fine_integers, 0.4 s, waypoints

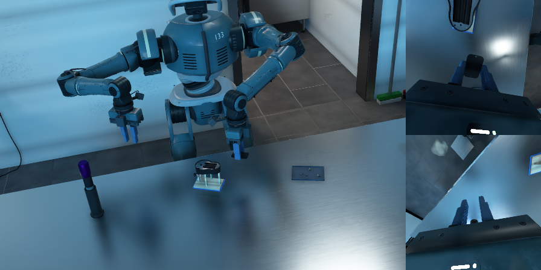R 372 -337 172, 0 0 -100, 52 85 0, 26. L 511 26 121, -1 1 -100, -87 49 1, 35. Base. Camera 1921 -257 1130, -84 10 -54, 18 98 -10
37158,-33698,17177,-8519,-30237,-6,2596,51084,2647,12088,15819,-27104,-163,3462,0,0,0

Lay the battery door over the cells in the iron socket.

37173,-33712,17181,-8536,-30226,-35,2596,50312,-6704,12402,16158,-26892,-118,38,6,-5,0
